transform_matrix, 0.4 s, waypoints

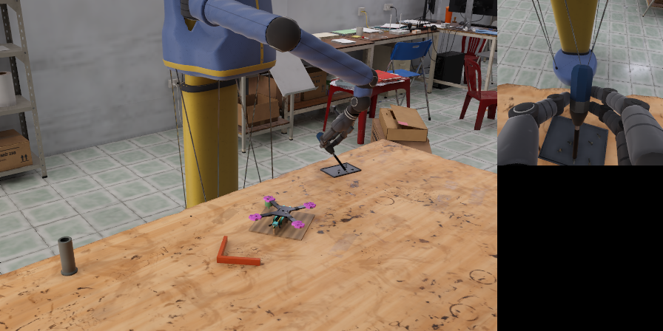R 581 54 104, -59 1 -81, 2 100 -1, 28, tips 0 -26 176, 15 24 177, -15 24 178. Base. Camera 1926 -1694 893, -67 64 -38, 69 72 0
matrix: -0.809 0.021 -0.587 0.581 0.020 1.000 0.008 0.054 0.587 -0.005 -0.809 0.104; gripper: 0.028; thumb: 0.000 -0.026 0.176; index: 0.015 0.024 0.177; middle: -0.015 0.024 0.178
base: 0.000 0.000 0.000

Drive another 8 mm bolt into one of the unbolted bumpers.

matrix: -0.810 0.021 -0.585 0.588 0.020 1.000 0.008 0.054 0.585 -0.005 -0.811 0.102; gripper: 0.013; thumb: 0.000 -0.002 0.167; index: 0.015 0.006 0.171; middle: -0.015 0.004 0.171
